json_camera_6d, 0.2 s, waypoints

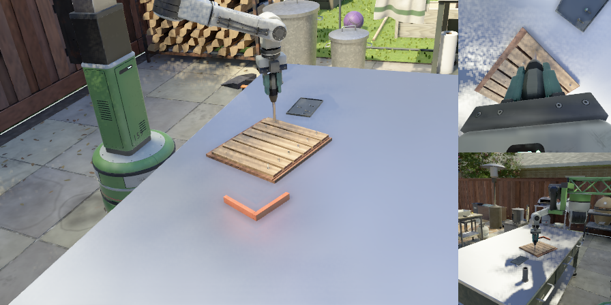R 151 -218 1655, 10 86 50, 98 -19 12, 31. Base. Camera 1559, -10 -86 -50
{"arm": {"position": [0.151, -0.218, 1.655], "rotation": [-0.198, -0.478, 0.856, 0.975, -0.186, 0.122], "gripper": 0.031}, "base": [0.000, 0.000, 0.000]}

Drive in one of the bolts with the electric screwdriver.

{"arm": {"position": [0.152, -0.214, 1.658], "rotation": [-0.198, -0.476, 0.857, 0.975, -0.187, 0.121], "gripper": 0.000}, "base": [0.000, 0.000, 0.000]}
